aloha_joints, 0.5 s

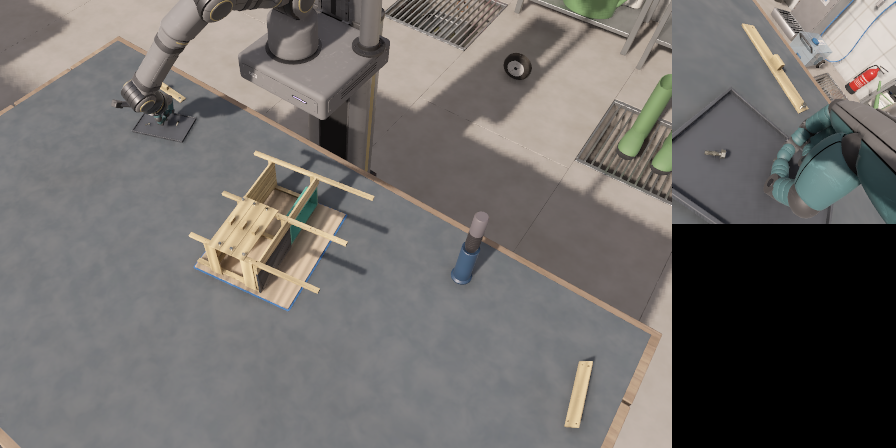R joints 0 60 -25 94 -4 57 146, 367 -210 11, 3 -8 -100, -94 -34 0, 0, tips 15 34 90, 16 45 91, 5 37 55. Torso joints 566. Base. Camera 1034 855 1138, -48 -35 -81, -60 80 1
[-0.004, 1.039, -0.443, 1.634, -0.078, 1.000, 2.554, 0.00, 0.015, 0.034, 0.090, 0.016, 0.045, 0.091, 0.005, 0.037, 0.055, 0.566, 0.000, 0.000, 0.000]

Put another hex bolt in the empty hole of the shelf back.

[-0.019, 0.947, -0.471, 1.794, -0.202, 0.762, 2.389, 0.00, 0.015, 0.035, 0.088, 0.016, 0.042, 0.090, 0.005, 0.037, 0.055, 0.566, 0.000, 0.000, 0.000]
